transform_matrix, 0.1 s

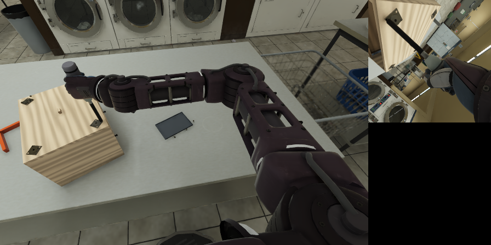R 610 48 337, 100 -1 -9, 0 99 -13, 0, tips 29 53 86, 16 30 59, 5 29 59, -7 26 55, -18 25 53. Base. Head -26 51. Camera 120 -35 643, 56 -27 -78, -44 -90 0
matrix: -0.088 0.003 0.996 0.610 -0.133 0.991 -0.014 0.048 -0.987 -0.133 -0.087 0.337; gripper: 0.000; thumb: 0.029 0.053 0.086; index: 0.016 0.030 0.059; middle: 0.005 0.029 0.059; ring: -0.007 0.026 0.055; little: -0.018 0.025 0.053
base: 0.000 0.000 0.000
head: -0.450 0.897

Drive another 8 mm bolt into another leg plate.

matrix: -0.092 0.003 0.996 0.610 -0.129 0.991 -0.015 0.048 -0.987 -0.130 -0.091 0.336; thumb: 0.028 0.056 0.085; index: 0.017 0.039 0.046; middle: 0.005 0.039 0.051; ring: -0.008 0.035 0.046; little: -0.018 0.034 0.039
head: -0.448 0.897
